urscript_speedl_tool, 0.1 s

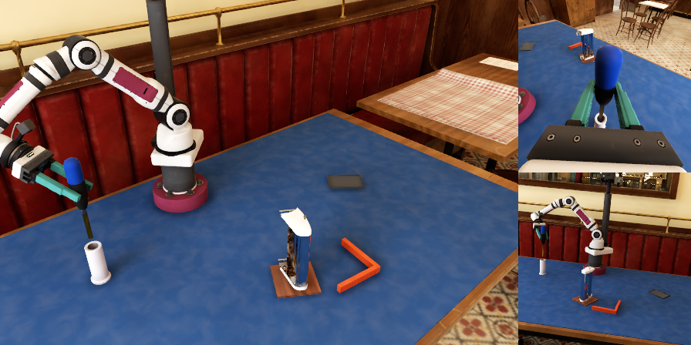R -391 541 808, 87 43 -24, -27 0 -96, 34. Camera 804, 0 52 85, 100 0 0

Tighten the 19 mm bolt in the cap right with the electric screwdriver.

speedl(in_tool([0.041, -0.003, 0.023, 0.04, -0.01, -0.01]), a=5)
rq_move(254)
